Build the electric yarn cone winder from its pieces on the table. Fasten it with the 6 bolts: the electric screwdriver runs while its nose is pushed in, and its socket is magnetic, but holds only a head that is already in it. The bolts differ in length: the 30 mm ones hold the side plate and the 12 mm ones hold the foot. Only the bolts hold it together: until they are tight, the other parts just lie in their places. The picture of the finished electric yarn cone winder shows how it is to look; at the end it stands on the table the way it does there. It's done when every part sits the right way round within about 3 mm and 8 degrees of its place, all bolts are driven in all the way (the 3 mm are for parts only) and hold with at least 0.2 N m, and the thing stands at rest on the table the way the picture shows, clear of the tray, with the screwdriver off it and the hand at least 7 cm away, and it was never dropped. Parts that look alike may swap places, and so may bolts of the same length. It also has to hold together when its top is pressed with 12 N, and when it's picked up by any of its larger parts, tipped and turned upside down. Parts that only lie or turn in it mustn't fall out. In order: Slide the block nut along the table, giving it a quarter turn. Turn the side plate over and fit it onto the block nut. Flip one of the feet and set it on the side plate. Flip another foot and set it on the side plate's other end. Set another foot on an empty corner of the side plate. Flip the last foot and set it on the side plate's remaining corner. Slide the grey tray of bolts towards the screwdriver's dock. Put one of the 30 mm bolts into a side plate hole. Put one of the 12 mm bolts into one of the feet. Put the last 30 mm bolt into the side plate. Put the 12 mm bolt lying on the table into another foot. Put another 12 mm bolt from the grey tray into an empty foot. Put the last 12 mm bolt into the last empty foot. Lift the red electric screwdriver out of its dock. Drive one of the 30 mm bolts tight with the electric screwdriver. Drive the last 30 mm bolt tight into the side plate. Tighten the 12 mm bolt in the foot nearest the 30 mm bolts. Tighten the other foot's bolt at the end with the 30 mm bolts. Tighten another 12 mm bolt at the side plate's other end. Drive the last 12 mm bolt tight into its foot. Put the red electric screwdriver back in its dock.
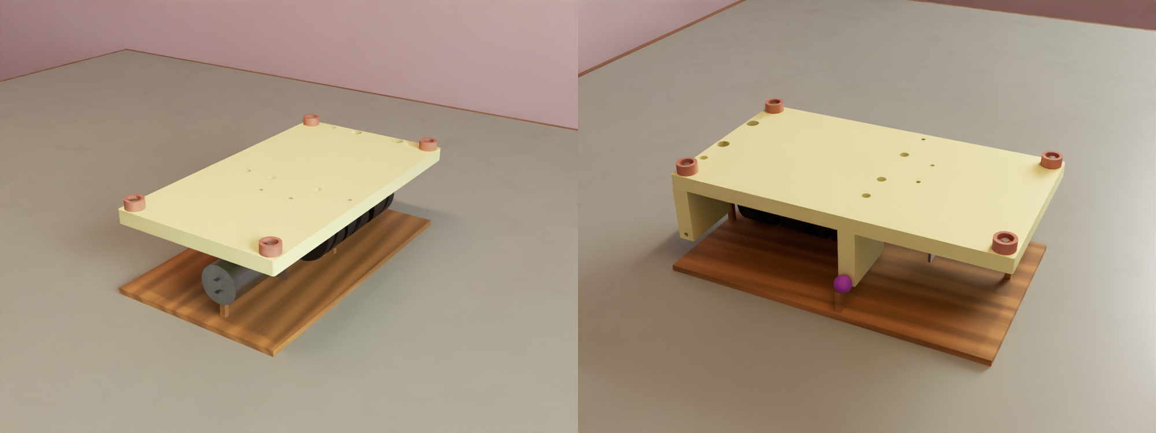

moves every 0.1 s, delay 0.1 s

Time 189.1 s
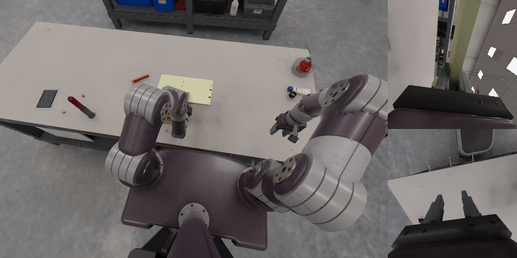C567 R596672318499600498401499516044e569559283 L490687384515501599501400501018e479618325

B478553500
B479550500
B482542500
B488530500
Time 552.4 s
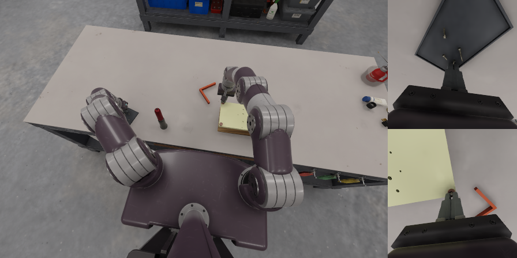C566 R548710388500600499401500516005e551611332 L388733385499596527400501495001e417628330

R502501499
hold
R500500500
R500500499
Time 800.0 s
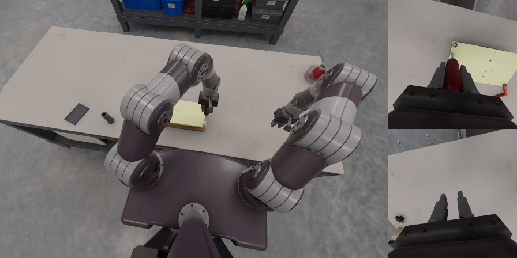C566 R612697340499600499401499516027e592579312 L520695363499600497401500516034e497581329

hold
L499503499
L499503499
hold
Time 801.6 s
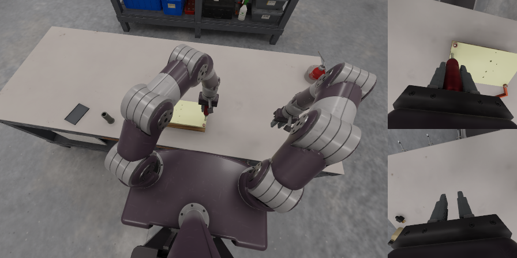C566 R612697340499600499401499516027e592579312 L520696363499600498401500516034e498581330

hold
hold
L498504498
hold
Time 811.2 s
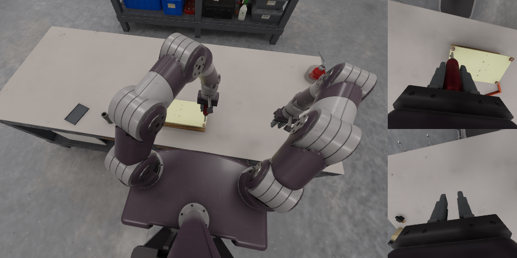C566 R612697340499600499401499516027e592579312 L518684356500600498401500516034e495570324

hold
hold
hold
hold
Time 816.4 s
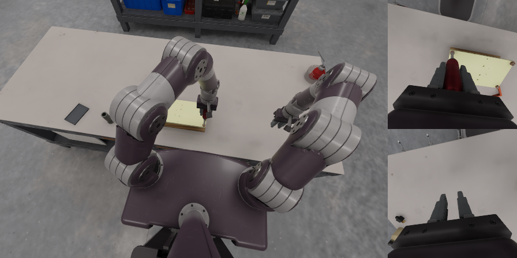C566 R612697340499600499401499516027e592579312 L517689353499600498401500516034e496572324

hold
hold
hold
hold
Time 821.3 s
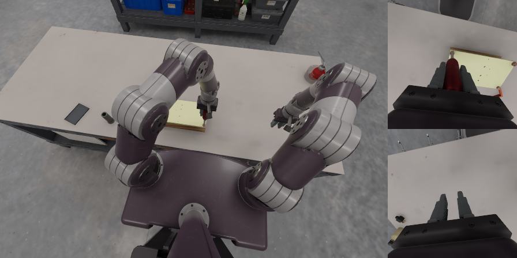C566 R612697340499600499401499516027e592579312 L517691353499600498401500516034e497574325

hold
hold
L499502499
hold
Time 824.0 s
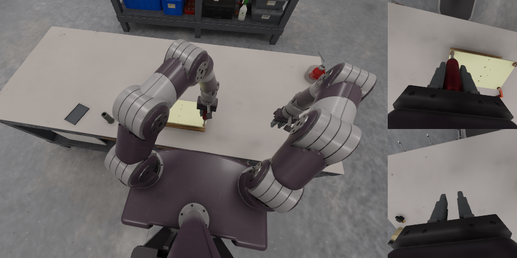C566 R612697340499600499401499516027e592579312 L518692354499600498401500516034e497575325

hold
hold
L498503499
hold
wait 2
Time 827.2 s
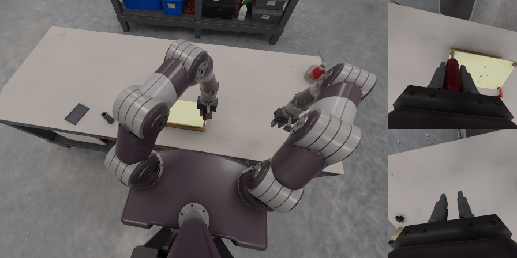C566 R612697340499600499401499516027e592579312 L517692354499600498401500516034e497575325

hold
hold
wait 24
L499501499
L499498499
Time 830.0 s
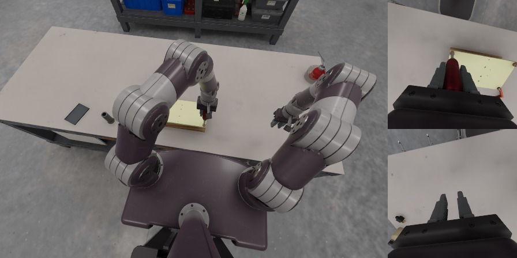C566 R612697340499600499401499516027e592579312 L517692354499600498401500516034e497575325

L499494501
L501491506
L504486516
L508481526502500499500
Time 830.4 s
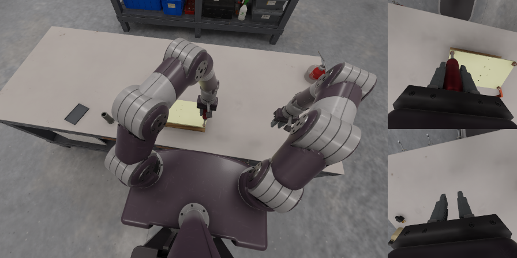C566 R612697340499600499401499516027e592579311 L518689355499600496401500516034e496573325

L509485534
L510491542
L508497546
L506497548
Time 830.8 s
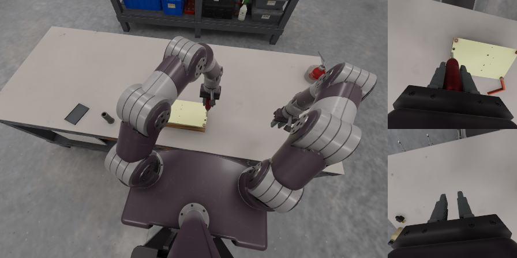C566 R612697340499600499401499516027e592579312 L522684368500600497401500516034e496576329

L503497543
L500496537
L499497526
L498497516
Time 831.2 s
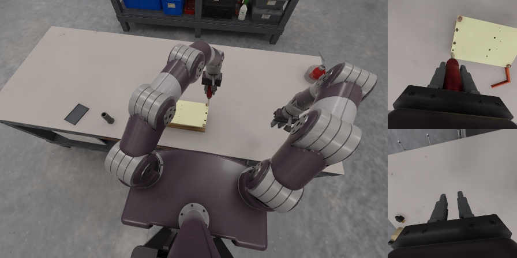C566 R612697340499600499401499516027e592579311 L524684386500600497401500516034e496588337

L498498508
hold
hold
hold
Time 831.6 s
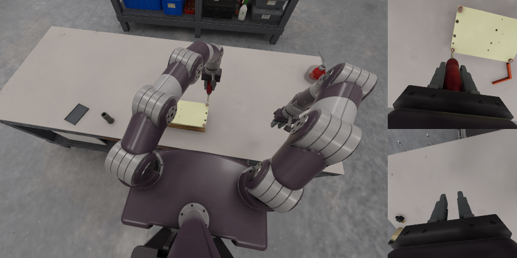C566 R612697340499600499401499516027e592579311 L524684391500600498401500516034e495591339

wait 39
L499499498
L499502496
L498505495
L498506494
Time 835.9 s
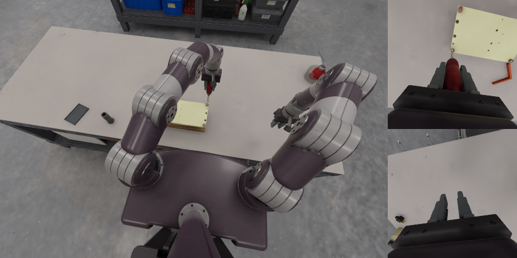C566 R612697340499600499401499516027e592579311 L524685391500600497401500516034e495592339

L498505495
L498504497
L498503498
L499502499
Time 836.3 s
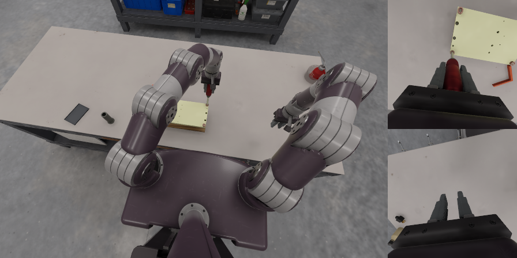C566 R612697340499600499401499516027e592579311 L523688389500600498401500516034e495592339

L499501499
hold
hold
hold
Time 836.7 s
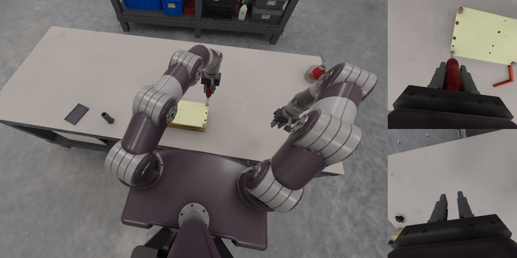C566 R612697340499600499401499516027e592579311 L523689389500600498401500516034e495593339

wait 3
L499500499
L499501499
L499502498
L498503498
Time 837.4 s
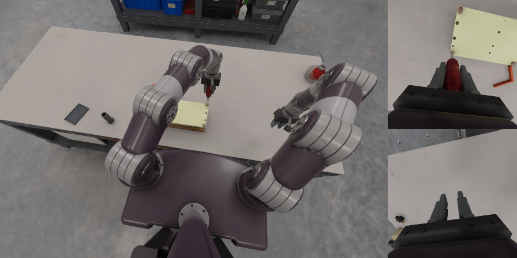C566 R612697340499600499401499516027e592579311 L523689390500600498401500516034e496594339

hold
hold
L499502499
hold
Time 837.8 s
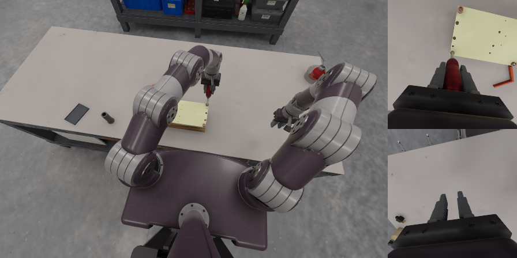C566 R612697340499600499401499516027e592579312 L523689390500600498401500516034e496594339

L498503499
hold
hold
hold
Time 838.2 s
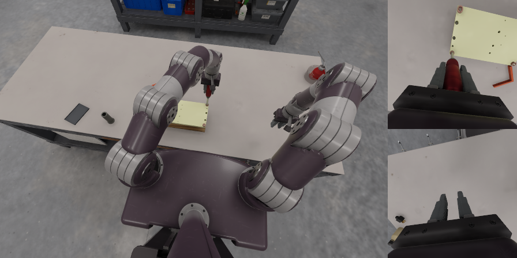C566 R612697340499600499401499516027e592579312 L523690390500600498401500516034e496594340

hold
hold
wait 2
L499502499
hold
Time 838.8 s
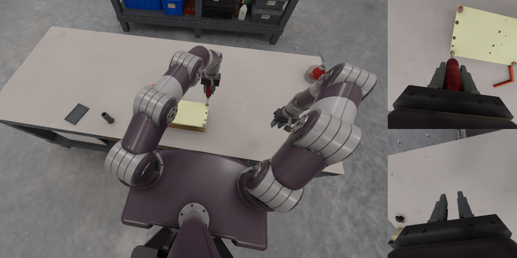C566 R612697340499600499401499516027e592579312 L523690390500600498401500516034e496594339

hold
L498503498
hold
hold
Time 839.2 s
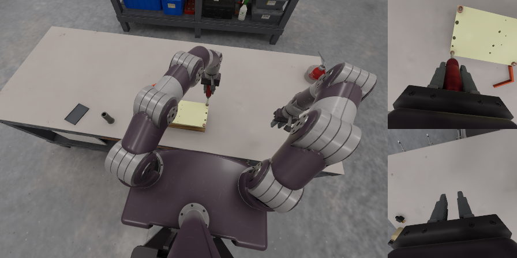C566 R612697340499600499401499516027e592579312 L523690390500600498401500516034e496595340

hold
hold
hold
hold
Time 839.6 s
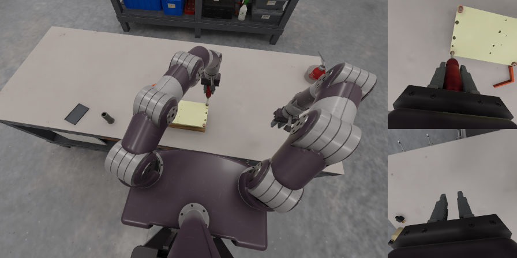C566 R612697340499600499401499516027e592579312 L523690390500600498401500516034e496595340

hold
hold
hold
hold
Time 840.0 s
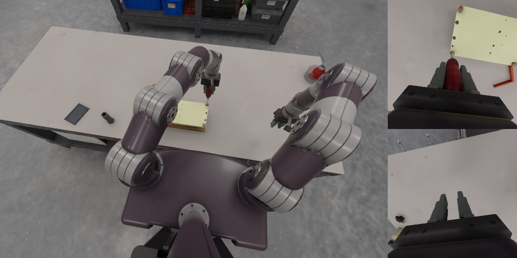C566 R612697340499600499401499516027e592579312 L523690390500600498401500516034e496595340

hold
hold
hold
hold
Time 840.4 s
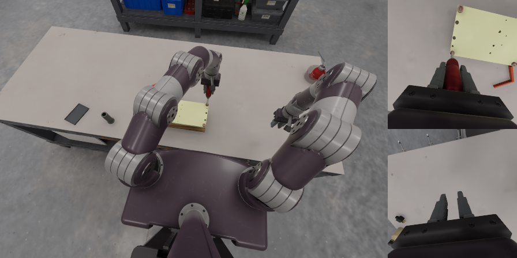C566 R612697340499600499401499516027e592579312 L523690390500600498401500516034e496595340

hold
L499502499
hold
L499501498
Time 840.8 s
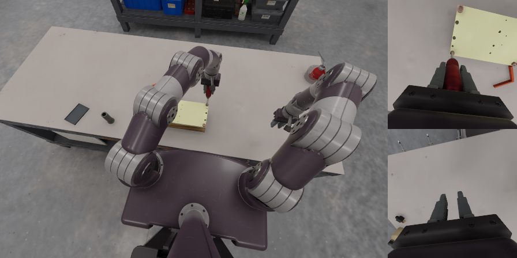C566 R612697340499600499401499516027e592579312 L523690390500600498401500516034e496595340

L498500498
L499499499
L499499500
L498500500
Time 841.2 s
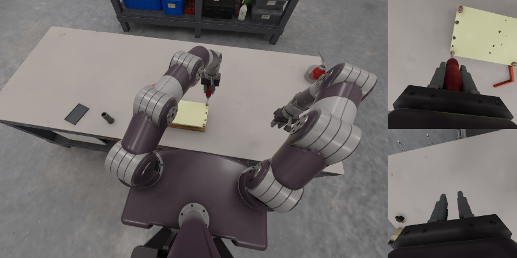C566 R612697340499600499401499516027e592579312 L523690390500600497401500516034e496595339

L497499498
L498498497
L500498498
hold
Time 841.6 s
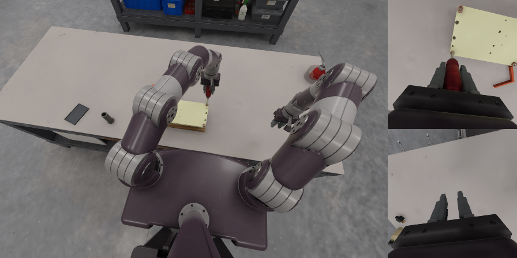C566 R612697340499600499401499516027e592579311 L523690390500600498401501516034e495594339

L498498500
hold
L498498499
L499498498
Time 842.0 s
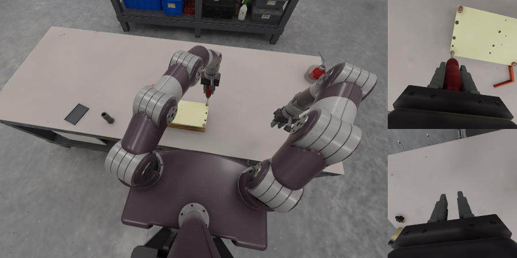C566 R612697340499600499401499516027e592579311 L523690390500600497401501516034e495594339

hold
hold
L499498499
hold
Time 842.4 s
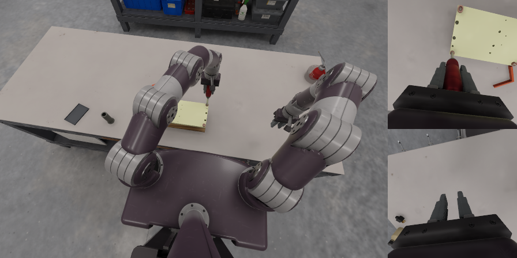C566 R612697340499600499401499516027e592579311 L523690390500600498401500516034e495594339

hold
hold
hold
hold
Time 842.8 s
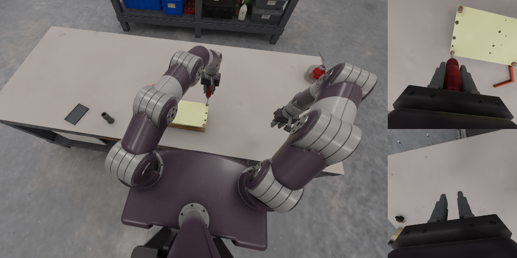C566 R612697340499600499401499516027e592579311 L523690390500600498401500516034e495594339

hold
hold
L499500499
L499502499
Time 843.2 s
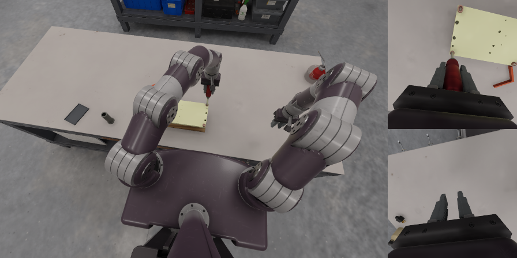C566 R612697340499600499401499516027e592579311 L523690390500600498401500516034e495594339

L499503498
hold
hold
L498502499
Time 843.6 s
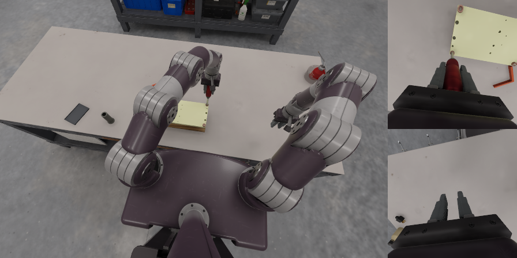C566 R612697340499600499401499516027e592579312 L523690390500600498401500516034e496595340

L498503499
hold
hold
hold
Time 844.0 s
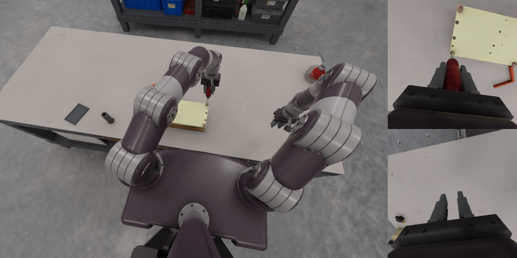C566 R612697340499600499401499516027e592579312 L523690390500600498401500516034e496595340

hold
L499503498
hold
hold
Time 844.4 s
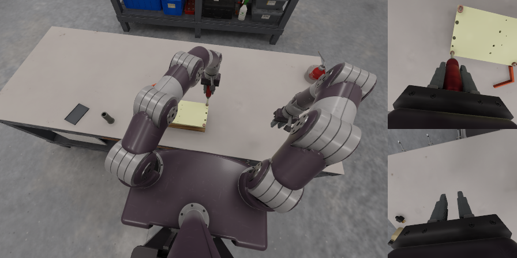C566 R612697340499600499401499516027e592579312 L523690390500600498401500516034e496595340

hold
hold
hold
hold
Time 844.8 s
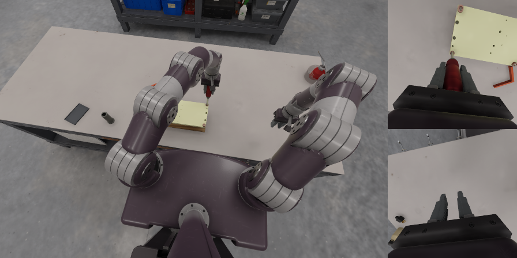C566 R612697340499600499401499516027e592579312 L523690390500600498401500516034e496595340

hold
hold
hold
hold
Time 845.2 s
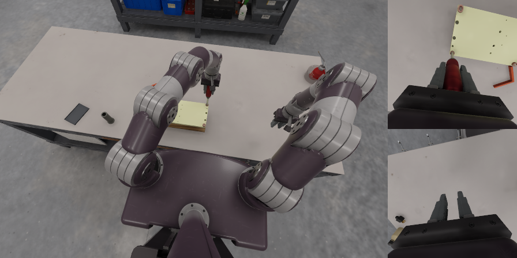C566 R612697340499600499401499516027e592579312 L523691390500600498401500516034e496595340

L498503499
hold
L499504498
L499504498
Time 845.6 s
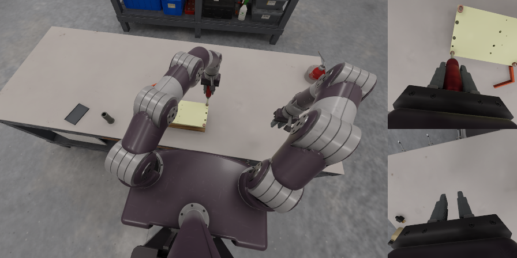C566 R612697340499600499401499516027e592579312 L523691390500600497401500516034e496595340

hold
L498504499
hold
hold
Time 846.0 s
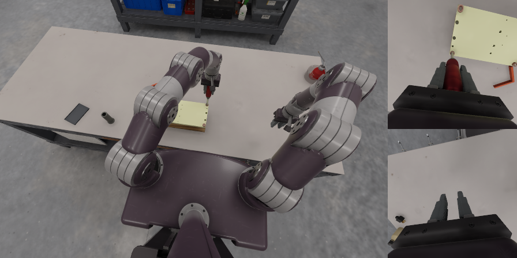C566 R612697340499600499401499516027e592579312 L523691390500600498401500516034e496596340

L499504498
hold
hold
hold
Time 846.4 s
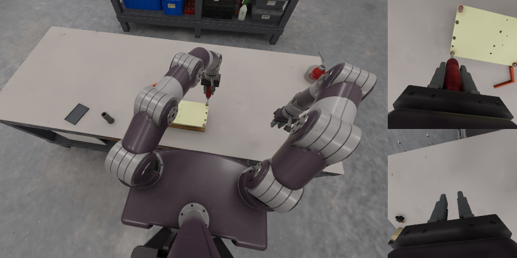C566 R612697340499600499401499516027e592579312 L523691390500600498401500516034e496596340

L498504499
hold
hold
L499504498
